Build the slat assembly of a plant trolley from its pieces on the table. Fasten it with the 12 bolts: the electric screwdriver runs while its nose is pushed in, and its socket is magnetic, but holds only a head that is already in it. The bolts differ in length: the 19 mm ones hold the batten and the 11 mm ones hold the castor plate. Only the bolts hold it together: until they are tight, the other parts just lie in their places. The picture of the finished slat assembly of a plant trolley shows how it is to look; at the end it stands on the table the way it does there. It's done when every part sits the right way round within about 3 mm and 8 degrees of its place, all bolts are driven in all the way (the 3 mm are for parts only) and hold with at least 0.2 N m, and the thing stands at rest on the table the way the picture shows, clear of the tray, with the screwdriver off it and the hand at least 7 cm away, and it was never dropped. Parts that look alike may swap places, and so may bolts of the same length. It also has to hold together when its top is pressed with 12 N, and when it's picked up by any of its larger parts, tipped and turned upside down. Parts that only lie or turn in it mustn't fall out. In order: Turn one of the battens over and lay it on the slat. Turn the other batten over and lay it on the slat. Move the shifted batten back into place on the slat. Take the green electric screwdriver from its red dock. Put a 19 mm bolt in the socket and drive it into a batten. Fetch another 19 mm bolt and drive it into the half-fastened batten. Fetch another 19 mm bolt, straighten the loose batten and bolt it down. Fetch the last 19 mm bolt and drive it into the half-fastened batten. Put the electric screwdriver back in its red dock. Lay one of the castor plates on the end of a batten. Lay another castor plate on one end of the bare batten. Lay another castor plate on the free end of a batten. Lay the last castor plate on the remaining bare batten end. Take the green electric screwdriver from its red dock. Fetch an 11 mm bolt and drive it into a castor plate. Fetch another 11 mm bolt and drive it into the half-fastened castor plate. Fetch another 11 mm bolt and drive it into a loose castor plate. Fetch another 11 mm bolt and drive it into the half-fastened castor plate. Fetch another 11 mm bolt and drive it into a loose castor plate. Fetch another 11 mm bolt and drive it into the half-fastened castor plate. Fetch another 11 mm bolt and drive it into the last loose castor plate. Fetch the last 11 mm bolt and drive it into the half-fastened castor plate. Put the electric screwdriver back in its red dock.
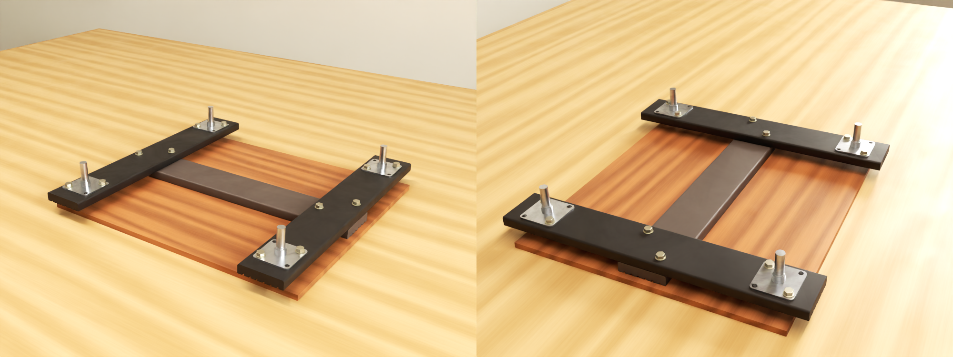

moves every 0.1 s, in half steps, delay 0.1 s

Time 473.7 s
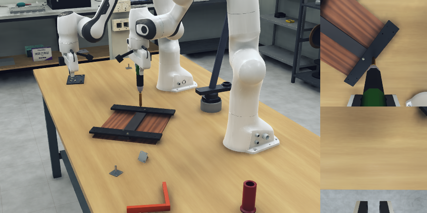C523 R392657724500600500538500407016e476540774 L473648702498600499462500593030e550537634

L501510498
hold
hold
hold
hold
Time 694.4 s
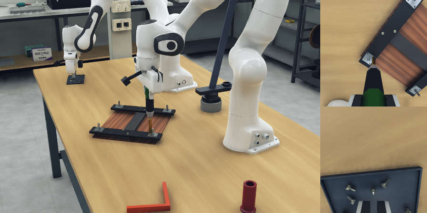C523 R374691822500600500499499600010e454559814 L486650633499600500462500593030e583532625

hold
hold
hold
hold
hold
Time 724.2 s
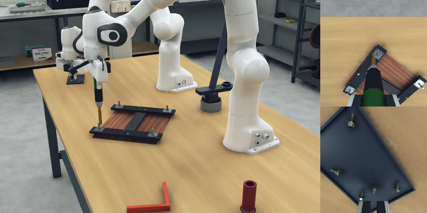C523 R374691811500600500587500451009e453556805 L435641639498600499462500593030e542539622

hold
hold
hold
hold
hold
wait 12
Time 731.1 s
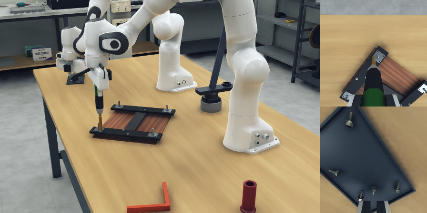C523 R374691810499600500587501451009e453557805 L435648639497600499462499593030e539540621

L501512498
hold
hold
L502510501
L502512501
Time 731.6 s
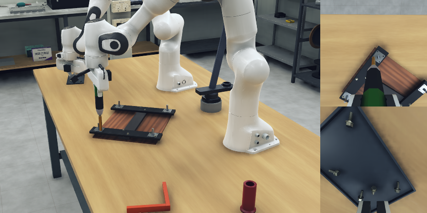C523 R374691810499600500587501451009e453557805 L435649639497600500462499593030e539541621

hold
hold
hold
L501512498
hold
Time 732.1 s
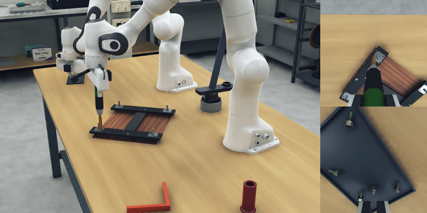C523 R374691810499600500587501451009e453557805 L435649639497600499462500593030e539541621

hold
hold
L503512500
hold
hold
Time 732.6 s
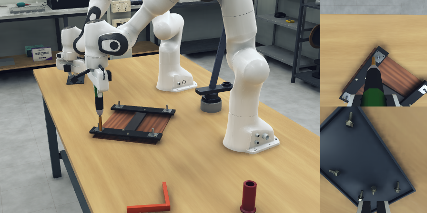C523 R374691810499600500587501451009e453557805 L435650639497600500462499593030e538541621

hold
L503514500
hold
hold
hold
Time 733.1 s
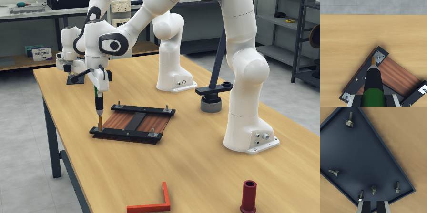C523 R374691810499600500587501451009e453557805 L435650639497600499462499593030e538541621

hold
hold
hold
hold
hold
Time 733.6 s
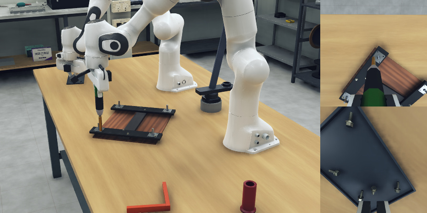C523 R374691810499600500587501451009e453557805 L435650639497600499462499593030e539541621

hold
hold
hold
hold
hold
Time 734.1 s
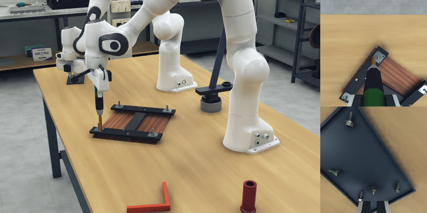C523 R374691810499600500587501451009e453557805 L435650639497600499462499593030e539541621

hold
hold
hold
hold
hold
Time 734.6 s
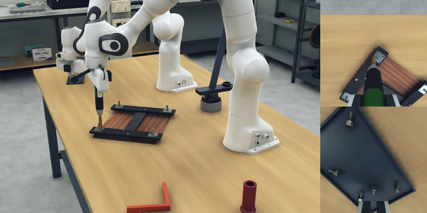C523 R374691810499600500587501451009e453557805 L435650639497600499462499593030e539541621

hold
hold
L501512498
hold
hold
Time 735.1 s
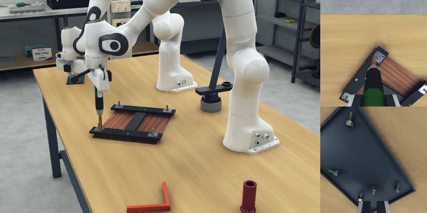C523 R374691810499600500587501451009e453557805 L435650639497600500462499593030e538541621

hold
hold
hold
R500506500 L503512500
R499514502500504500500
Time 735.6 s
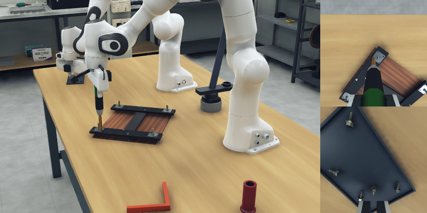C523 R374691810499600500587501451009e453557805 L435650639497600500462499593030e538541621

R499516502
R498508499500502500500
R498502499
hold
hold
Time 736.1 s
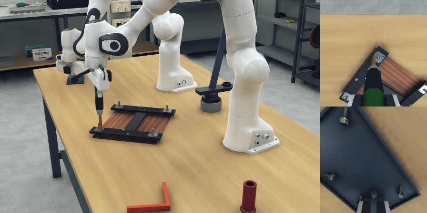C523 R374694810500600500586500449009e451558805 L435650639497600500462499593030e538541621

hold
hold
hold
hold
hold
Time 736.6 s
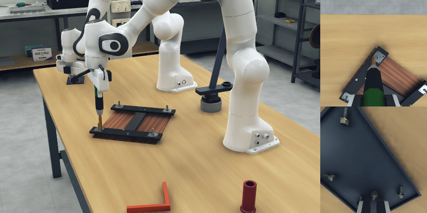C523 R374694810500600500586500449009e451558805 L435650639497600500462499593030e538541621

R500502500
hold
R500504500
R500504500
R502506501
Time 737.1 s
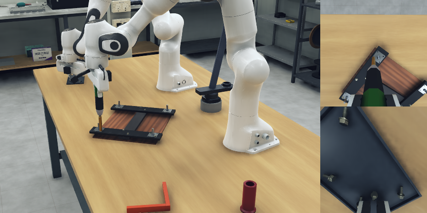C523 R374694811500600500586500449009e451559805 L435650639497600500462499593030e538541621

hold
R500504500
hold
R500504500
hold
